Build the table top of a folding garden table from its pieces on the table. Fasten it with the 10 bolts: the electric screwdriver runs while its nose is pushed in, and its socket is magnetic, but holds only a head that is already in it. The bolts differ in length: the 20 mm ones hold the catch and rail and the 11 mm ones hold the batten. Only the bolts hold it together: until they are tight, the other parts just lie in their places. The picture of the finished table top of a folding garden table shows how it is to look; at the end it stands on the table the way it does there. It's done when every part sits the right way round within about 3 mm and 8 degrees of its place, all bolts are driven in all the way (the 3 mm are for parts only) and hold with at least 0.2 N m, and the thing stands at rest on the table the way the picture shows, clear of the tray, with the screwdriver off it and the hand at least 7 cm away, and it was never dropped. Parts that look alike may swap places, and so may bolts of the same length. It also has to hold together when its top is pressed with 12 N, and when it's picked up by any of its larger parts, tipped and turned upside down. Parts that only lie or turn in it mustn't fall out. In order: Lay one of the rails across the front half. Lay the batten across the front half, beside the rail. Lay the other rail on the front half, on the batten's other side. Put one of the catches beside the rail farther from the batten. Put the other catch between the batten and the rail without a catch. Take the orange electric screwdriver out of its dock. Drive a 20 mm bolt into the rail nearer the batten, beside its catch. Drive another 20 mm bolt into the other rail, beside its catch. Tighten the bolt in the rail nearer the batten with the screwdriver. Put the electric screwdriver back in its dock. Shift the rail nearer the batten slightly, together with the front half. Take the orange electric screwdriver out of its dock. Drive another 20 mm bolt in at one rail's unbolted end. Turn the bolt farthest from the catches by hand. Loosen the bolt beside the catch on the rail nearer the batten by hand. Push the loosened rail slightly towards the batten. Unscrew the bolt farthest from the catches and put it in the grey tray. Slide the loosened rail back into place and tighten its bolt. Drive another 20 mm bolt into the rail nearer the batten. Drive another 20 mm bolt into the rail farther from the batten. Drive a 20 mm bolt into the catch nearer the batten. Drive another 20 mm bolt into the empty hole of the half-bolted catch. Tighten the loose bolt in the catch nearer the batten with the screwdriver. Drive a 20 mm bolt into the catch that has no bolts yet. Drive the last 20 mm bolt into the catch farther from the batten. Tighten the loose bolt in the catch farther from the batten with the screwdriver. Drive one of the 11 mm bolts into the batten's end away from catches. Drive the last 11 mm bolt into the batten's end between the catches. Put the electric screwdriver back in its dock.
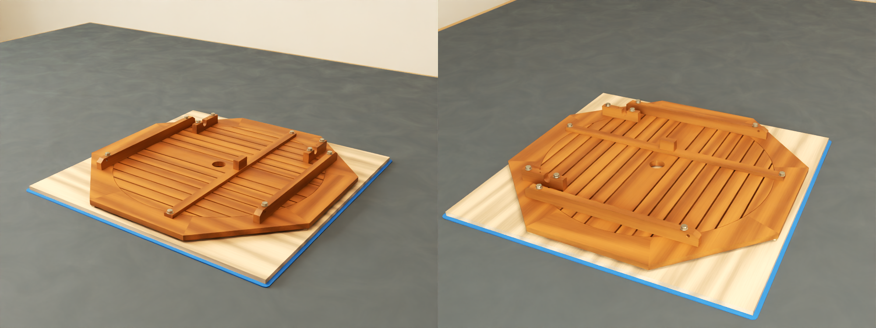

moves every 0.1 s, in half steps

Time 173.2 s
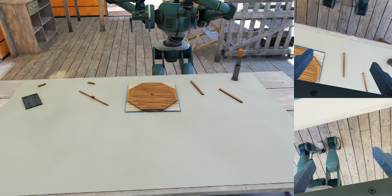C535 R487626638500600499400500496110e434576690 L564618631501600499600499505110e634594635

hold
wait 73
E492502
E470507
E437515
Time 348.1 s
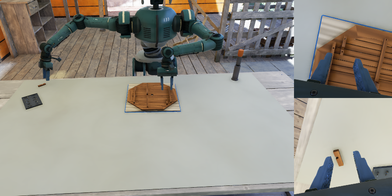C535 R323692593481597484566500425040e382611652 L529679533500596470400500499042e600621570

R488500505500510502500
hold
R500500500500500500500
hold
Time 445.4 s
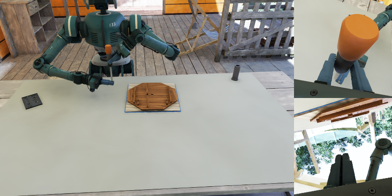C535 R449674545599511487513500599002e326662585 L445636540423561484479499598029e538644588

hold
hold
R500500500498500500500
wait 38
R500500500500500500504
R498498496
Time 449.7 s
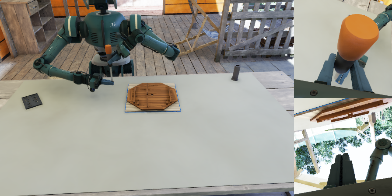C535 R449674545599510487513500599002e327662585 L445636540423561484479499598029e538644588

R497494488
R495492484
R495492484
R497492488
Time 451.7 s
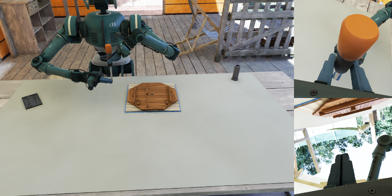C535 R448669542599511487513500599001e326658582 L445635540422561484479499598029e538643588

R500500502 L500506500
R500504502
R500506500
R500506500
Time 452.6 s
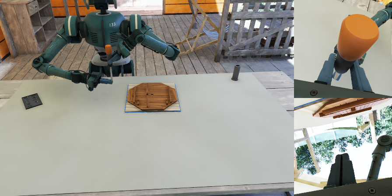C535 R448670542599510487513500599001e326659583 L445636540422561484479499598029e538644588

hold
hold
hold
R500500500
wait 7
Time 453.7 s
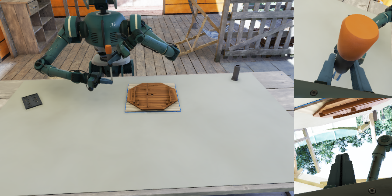C535 R448670542599510487513500599001e328664585 L445636540423561484479499598029e538644588

R500500500500500500514
R500500500500500500511
hold
hold
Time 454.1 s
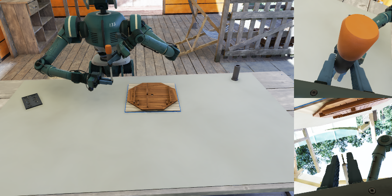C535 R448670542599510487513500599015e328664585 L445636540423561484479499598029e538644588

R496500502
R490500502
R476498503500500502500 L500498500
R460496506500498506500
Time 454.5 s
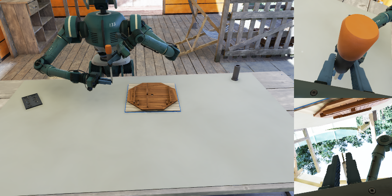C535 R445670542599511487513500599012e326663587 L445636540423561484479499598029e538644588

R444498507502494510500
R428500506501490518500
R416504506501488526500 L504500498
R410508508501486530500 L514504495
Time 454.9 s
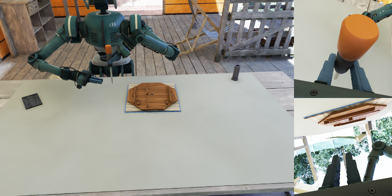C535 R430670543597524493507501600012e315654591 L445636539423561484479499598029e538644588

R408512507498484532500 L529510487
R406514505498484534500 L547516478
R404516503498484534500 L561520471
R404516501498482534500 L572520469
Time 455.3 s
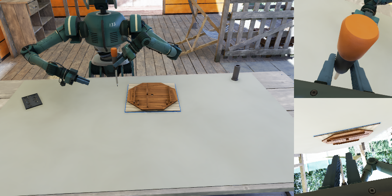C535 R409673545588547503495502600012e306643595 L454639535422561484479499598029e542645592

R404518501496482536500 L576522470
R402518501494482536500 L574526468
R398518501494484536500 L568530467
R396518501492484538500e485466513 L559540473
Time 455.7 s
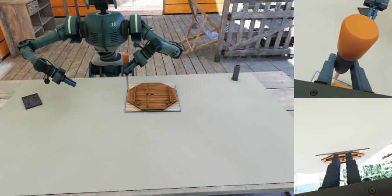C535 R387677545572569511482503598012e302636598 L470645528422561484479499598029e545645598

R394518501492482538500 L545542478
R394516503492482536500 L529542487
R394518501490484536500 L514534495
R394520499488484535500 L504522500
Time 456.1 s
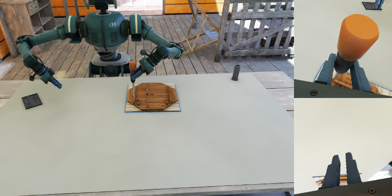C535 R363680545549586513469503595012e299630602 L477654525422561484479499598029e546647601

R396520497488484533500 L500510500
R398520495488484533500 L500504500
R398522495486484533500
R398524497486484531500
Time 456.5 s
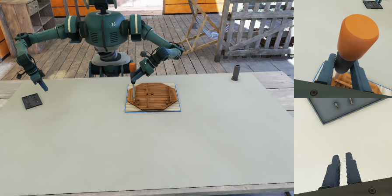C535 R341685544525596509457502590012e297627607 L477656525422561484479499598029e546648601

R406528499486486531500
R418534496487488529500
R436540495487488523500
R458540496491492516500
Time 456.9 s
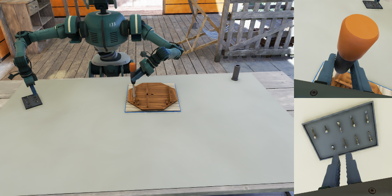C535 R323692543504600501448501586012e295626612 L477656525422561484479499598029e546648601

R478532499496496510500
R492520500
R500512500
hold
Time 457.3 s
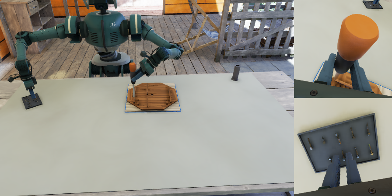C535 R320697543500600499447501584012e295627612 L477656525422561484479499598029e546648601

hold
hold
hold
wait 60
R498502500 L500500504
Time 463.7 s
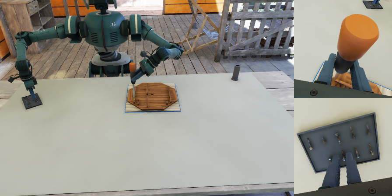C535 R320697543500600499447501585012e295627612 L477656525422561484479499598029e546648601

R498506500 L498502508
R498510500 L498502510
R500510500 L500502508
R500510500 L500502508
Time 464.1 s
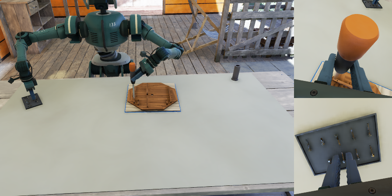C535 R319699543500600499447501585012e295627612 L477656526423561484479499598029e547648603

R498510500502498500500 L498502510
R498508500 L498502510
R500508500500500500500 L498504508
R500508500 L500504506
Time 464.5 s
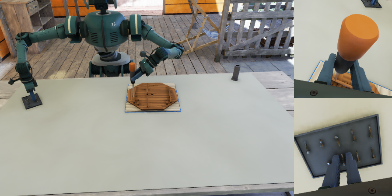C535 R319701543500600500446500584012e296628612 L476657528422561484479499598029e548648604

R500508500 L500504504
R500508500
R500508500
R500500500
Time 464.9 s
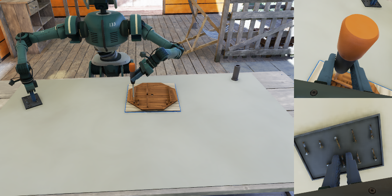C535 R319702543500600500446500584012e296628611 L476658529422561484479499598029e548648605

hold
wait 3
R500500500500500500488
hold
hold
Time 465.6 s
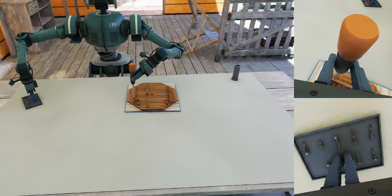C535 R319702543500600500446500584003e296628611 L476658529422561484479499598029e548649605

hold
hold
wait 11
L500500500
L500502500
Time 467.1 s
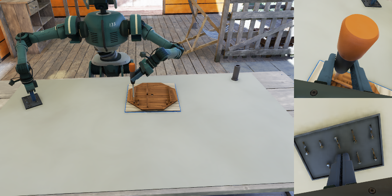C535 R319702543500600500446500584002e296628611 L476658529422561484479499598029e548649605

L500504500
L500506500
L500508500
L502510500
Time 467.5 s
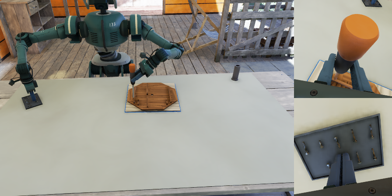C535 R319702543500600500446500584002e296628611 L476659529422561484479499598029e548649605

L500498500
hold
hold
hold
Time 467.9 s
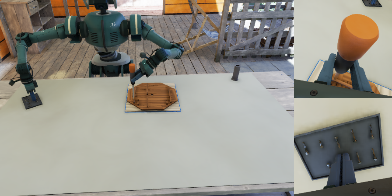C535 R319702543500600500446500584002e296628611 L476659529423561484479499598029e548649605

hold
hold
hold
hold
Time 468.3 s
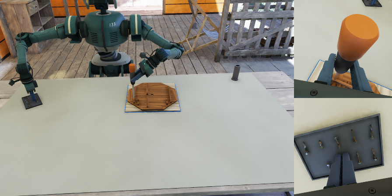C535 R319702543500600500446500584002e296628611 L476659529422561484479499598029e548649605

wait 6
L500496500
L502496500
L502496498
hold
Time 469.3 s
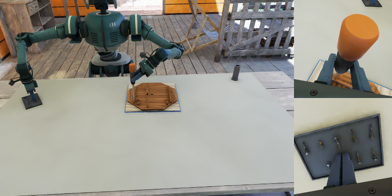C535 R319702543500600500446500584002e296628611 L477659528422561484479499598029e548649605

L500498500
hold
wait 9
L500502500
L500504500
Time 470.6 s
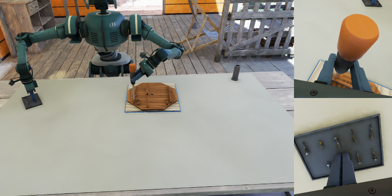C535 R319702543500600500446500584002e296628611 L477659528423561484479499598029e548649605

L500506500
L500506500
L500508500
L500508500
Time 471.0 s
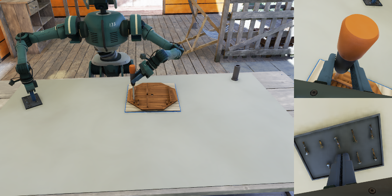C535 R319702543500600500446500584002e296628611 L477661528423561484479499598029e548649605

L500508500
L500508500
L500508500
L500506500
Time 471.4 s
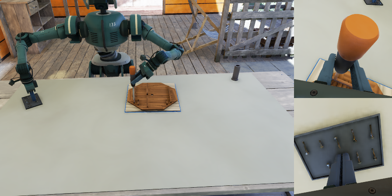C535 R319702543500600500446500584002e296628611 L477662528422561484479499598029e548650605

L500498500
hold
hold
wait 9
L500502500
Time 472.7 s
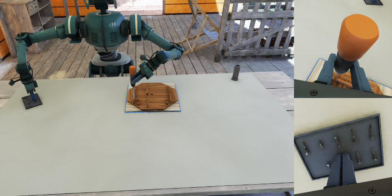C535 R319702543500600500446500584002e296628611 L476662528423561484479499598029e548650605

L500508500
L500512500
L500514500
hold
